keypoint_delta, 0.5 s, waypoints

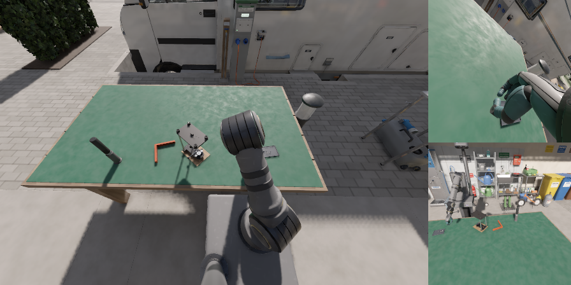R 195 683 481, 0 100 -6, 50 5 87, 0, tips 15 30 90, 15 49 92, 5 36 63. Base. Head 1 55. Camera 792, 0 82 58, 100 0 0

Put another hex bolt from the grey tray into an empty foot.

R562527489483499516500499498t500500500i501499500m500500500 B500500500
